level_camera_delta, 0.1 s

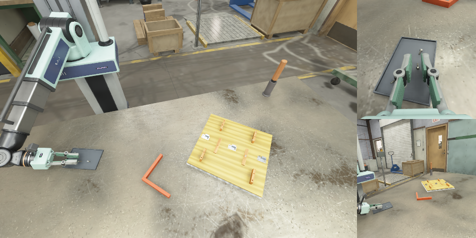R -453 638 307, 93 34 15, 16 0 -99, 16. Base. Camera 670, -1 77 64, 100 1 0

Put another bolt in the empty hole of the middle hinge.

R500501499500500500495 B500500500
